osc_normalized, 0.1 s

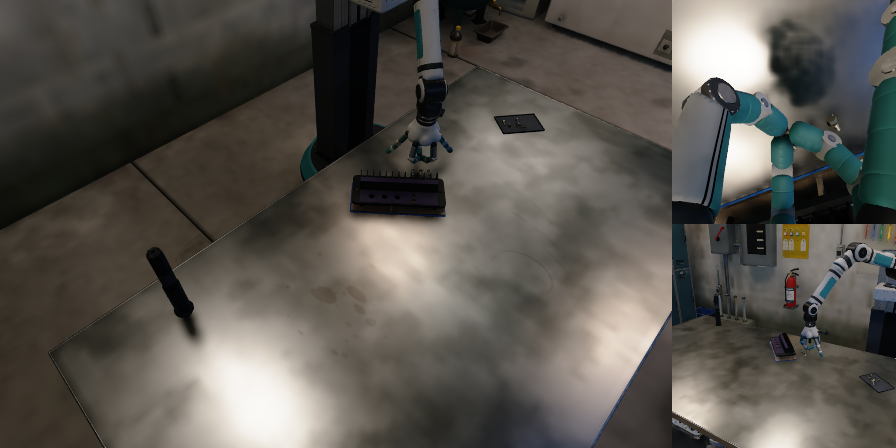R 553 -362 30, -2 3 -100, 68 -73 -4, 8, tips 0 -10 131, 101 -33 139, 8 8 132, -9 10 133, -96 -31 142. Base. Camera 1110 -1314 973, -45 46 -76, 72 69 -1

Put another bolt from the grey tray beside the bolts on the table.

[-0.025, -0.092, -0.024, -0.001, 0.003, -0.024, 1.00, 0.000, 0.000, 0.000, 0.000, 0.000, 0.000, 0.000, 0.000, 0.000, 0.000, 0.000, 0.000, 0.000, 0.000, 0.000, 0.000, 0.000, 0.000]
